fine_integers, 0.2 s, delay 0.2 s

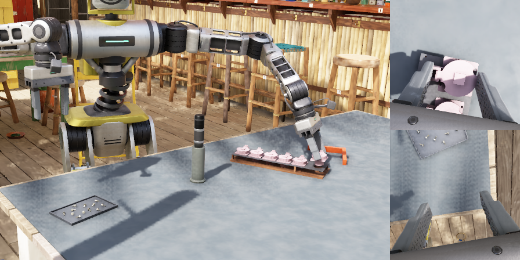R 418 -253 247, 0 0 -100, 32 -95 0, 64. L 489 548 70, 34 27 -90, 64 -77 1, 55. Base. Camera 1734 -404 589, -88 37 -29, 38 92 2
41850,-25276,24744,-30984,-5024,-85,6415,48860,54787,7029,-27530,-10067,-6332,5520,0,0,0

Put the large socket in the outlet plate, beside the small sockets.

41858,-25278,24739,-30984,-5025,-85,6415,48599,54672,6232,-27088,-9803,-7518,4515,-15,0,-3
